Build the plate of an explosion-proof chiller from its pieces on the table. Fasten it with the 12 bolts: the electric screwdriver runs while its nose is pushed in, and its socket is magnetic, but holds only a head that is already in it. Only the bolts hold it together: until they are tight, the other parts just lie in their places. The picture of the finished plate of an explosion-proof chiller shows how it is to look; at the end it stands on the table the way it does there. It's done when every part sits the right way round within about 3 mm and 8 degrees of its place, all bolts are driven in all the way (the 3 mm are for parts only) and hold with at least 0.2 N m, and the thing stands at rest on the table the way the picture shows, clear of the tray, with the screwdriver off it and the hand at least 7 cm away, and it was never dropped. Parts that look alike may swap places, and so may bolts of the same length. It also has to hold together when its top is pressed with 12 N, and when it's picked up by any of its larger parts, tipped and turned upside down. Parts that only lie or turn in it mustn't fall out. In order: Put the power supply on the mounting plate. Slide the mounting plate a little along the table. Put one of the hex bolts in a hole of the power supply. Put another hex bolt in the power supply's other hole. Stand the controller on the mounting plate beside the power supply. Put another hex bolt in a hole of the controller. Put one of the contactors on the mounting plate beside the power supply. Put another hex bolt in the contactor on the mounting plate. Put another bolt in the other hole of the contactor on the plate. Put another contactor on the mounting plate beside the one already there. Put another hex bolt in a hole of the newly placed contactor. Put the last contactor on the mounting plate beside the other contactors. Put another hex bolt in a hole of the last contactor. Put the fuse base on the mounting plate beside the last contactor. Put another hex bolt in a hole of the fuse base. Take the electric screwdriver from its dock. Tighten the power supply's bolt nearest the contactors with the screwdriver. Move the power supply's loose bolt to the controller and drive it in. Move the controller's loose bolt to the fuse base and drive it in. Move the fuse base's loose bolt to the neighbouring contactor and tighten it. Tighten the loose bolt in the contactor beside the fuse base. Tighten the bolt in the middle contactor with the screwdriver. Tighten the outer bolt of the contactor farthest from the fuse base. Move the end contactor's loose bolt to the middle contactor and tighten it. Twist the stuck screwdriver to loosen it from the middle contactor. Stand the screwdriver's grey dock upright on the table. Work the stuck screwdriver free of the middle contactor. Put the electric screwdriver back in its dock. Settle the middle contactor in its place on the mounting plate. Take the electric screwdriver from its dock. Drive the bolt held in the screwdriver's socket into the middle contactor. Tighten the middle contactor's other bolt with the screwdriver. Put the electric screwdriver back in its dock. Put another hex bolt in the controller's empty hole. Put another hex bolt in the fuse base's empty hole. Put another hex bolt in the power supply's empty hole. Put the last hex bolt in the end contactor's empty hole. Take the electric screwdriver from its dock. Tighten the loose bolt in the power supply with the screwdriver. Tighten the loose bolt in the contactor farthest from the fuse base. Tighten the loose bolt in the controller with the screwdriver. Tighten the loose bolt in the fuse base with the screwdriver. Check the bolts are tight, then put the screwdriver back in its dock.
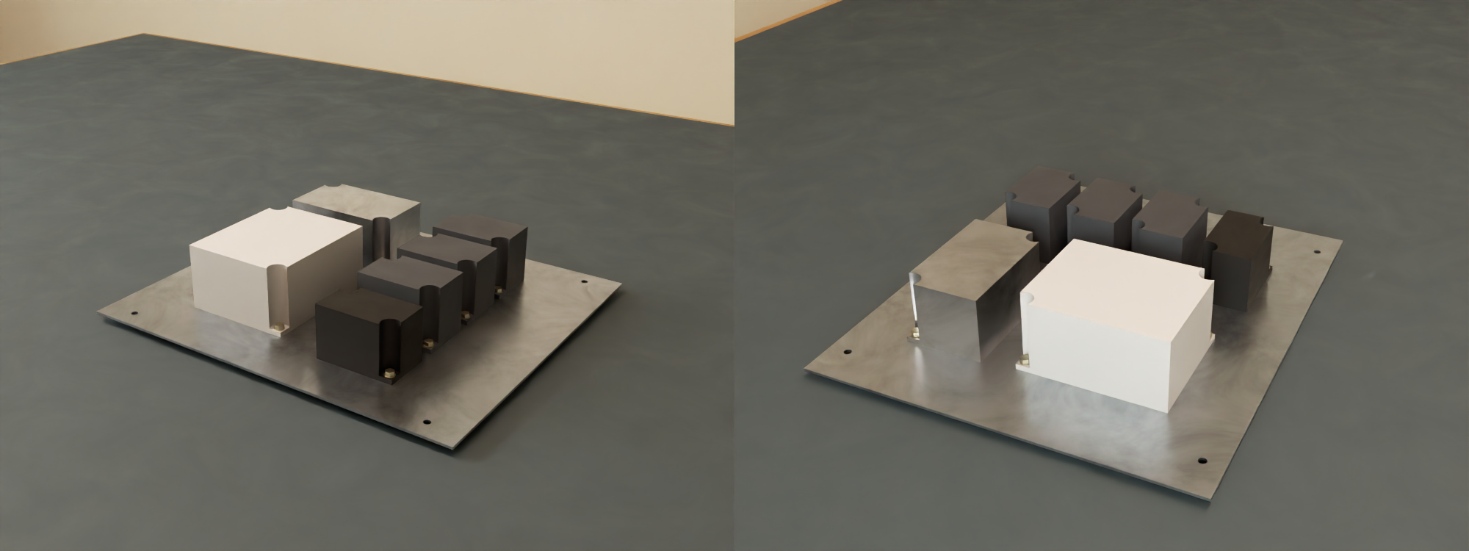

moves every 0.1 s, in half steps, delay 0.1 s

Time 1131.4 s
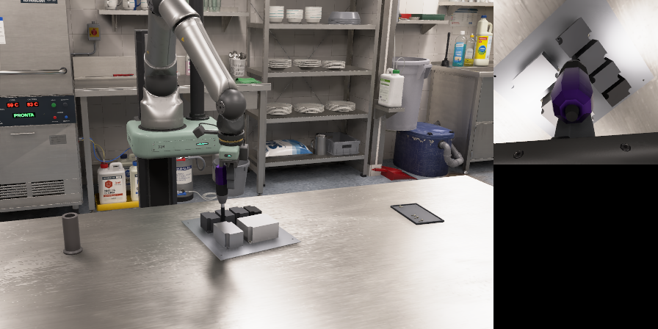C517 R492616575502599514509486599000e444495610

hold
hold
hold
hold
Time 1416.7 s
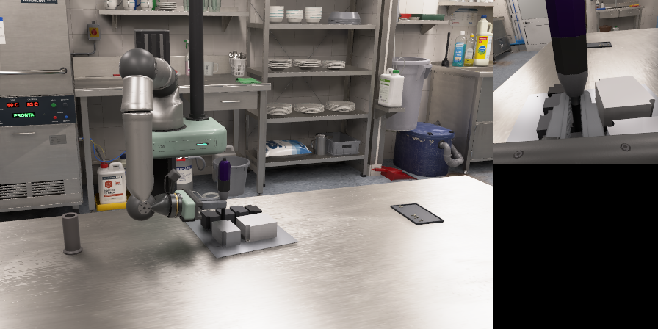C517 R487632579592512538539497408010e429539585

hold
hold
hold
hold
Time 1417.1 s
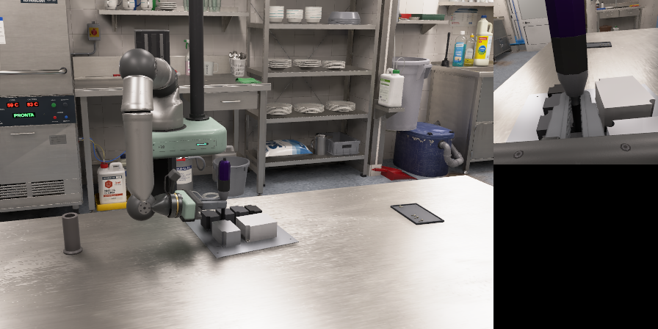C517 R487632579592512538539497408010e429539585

R505506496500502500518
hold
R503508500
hold
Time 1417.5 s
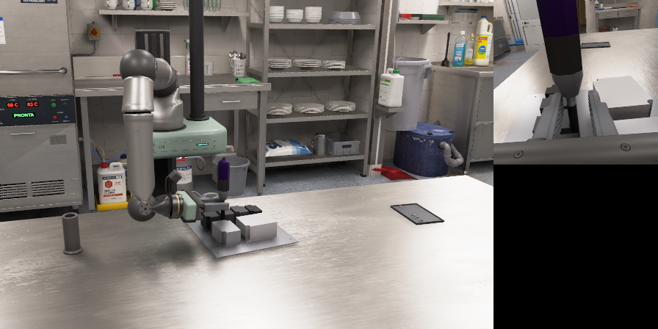C517 R487633578592512538538497408028e429540585

hold
hold
hold
hold
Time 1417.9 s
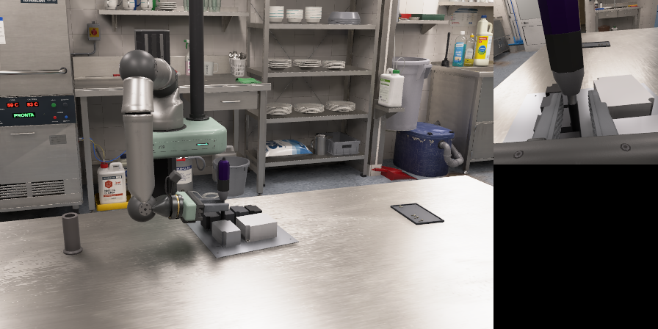C517 R487633578592512538538497408028e429540585

hold
hold
hold
hold
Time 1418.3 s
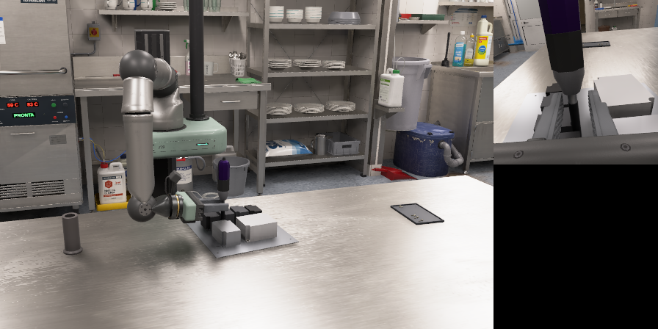C517 R487633579592512538538497408028e429540585

hold
hold
hold
hold
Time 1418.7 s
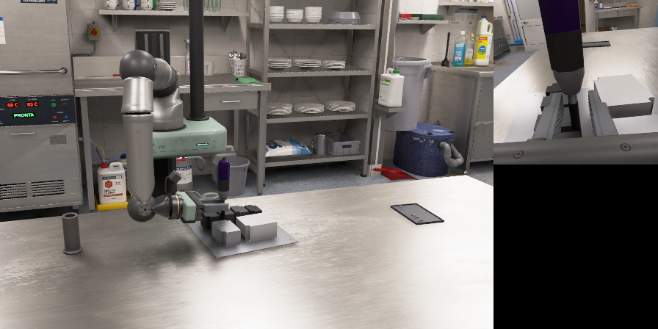C517 R487633579592512538538497408028e429540585

hold
hold
hold
hold
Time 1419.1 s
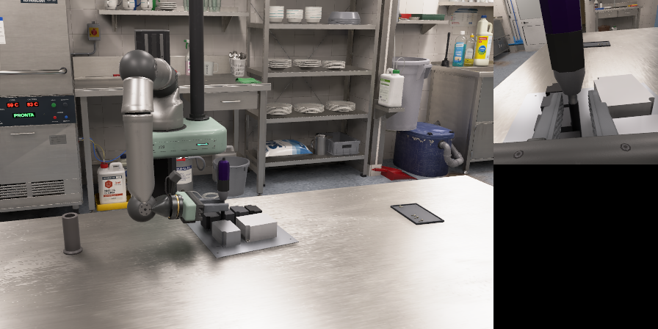C517 R487633579592512538538497408028e429540585

hold
hold
hold
hold
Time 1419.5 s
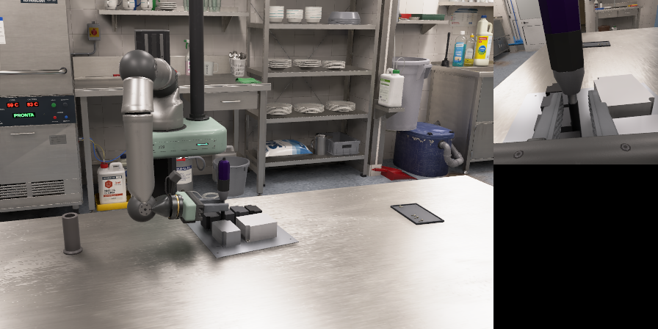C517 R487633579592512538538497408028e429540585

hold
hold
hold
hold
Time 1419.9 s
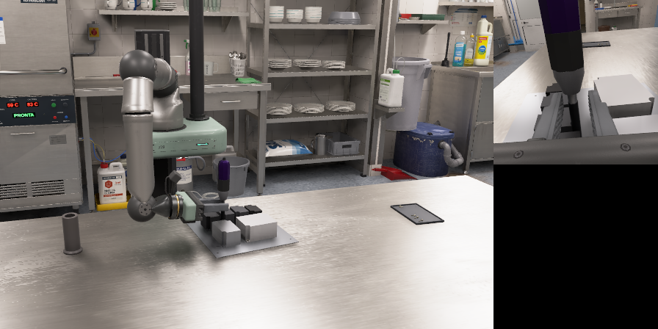C517 R487633579592512538538497408028e429540585

hold
hold
hold
hold
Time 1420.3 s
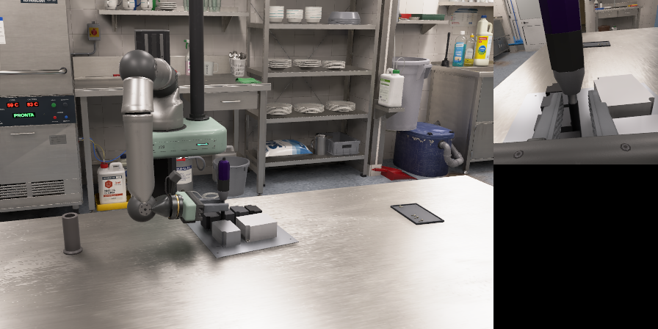C517 R487633579592512538538497408028e429540585

hold
hold
hold
hold
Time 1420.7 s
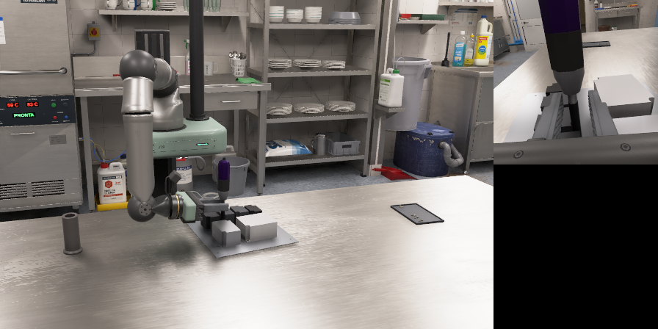C517 R487633579592512538538497408028e429540585

hold
hold
hold
hold
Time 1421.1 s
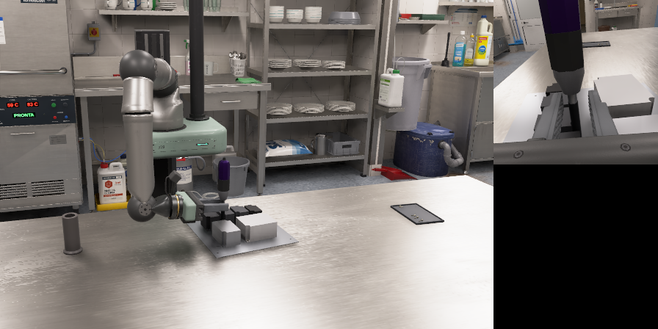C517 R487633579592512538538497408028e429540585

hold
hold
hold
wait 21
R502500499500502500500
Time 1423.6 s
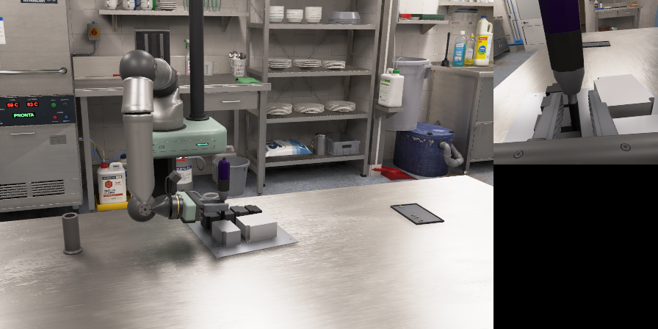C517 R487633579592512538538497408028e429540585

R502500499498508501500
R504498499500516503500
R507498499498526504500
R507498499498530504500
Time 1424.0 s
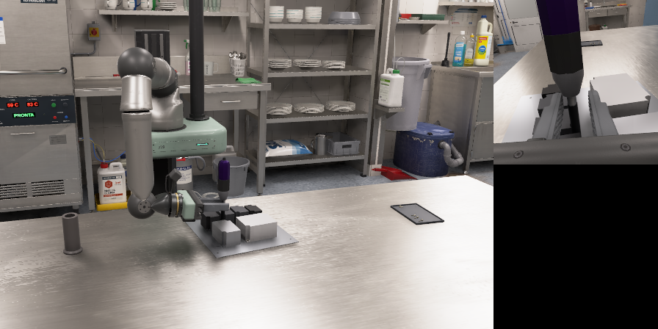C517 R488633578595513529530497405028e428538585

R504500502500524503500
R503500500500518503500
hold
hold
